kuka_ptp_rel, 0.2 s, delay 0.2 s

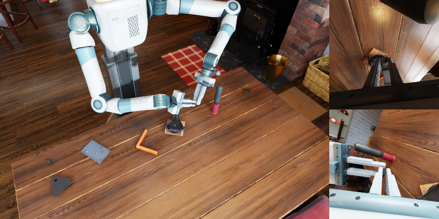R joints 36 9 -52 91 -110 59 31, 549 199 173, -2 85 -52, 28 -50 -82, 11. L joints 81 62 -113 118 70 -31 156, 543 229 164, 28 -49 -82, 96 15 23, 23. Torso joints 821. Base. Camera 1318 -409 1220, -58 31 -75, 49 87 -2

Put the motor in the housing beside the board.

R: GRIP(0.0)
L: PTP_REL {A1 0.50, A2 0.76, A3 -0.02, A4 0.61, A5 0.62, A6 -0.32, A7 -0.58}
L: GRIP(19.7)
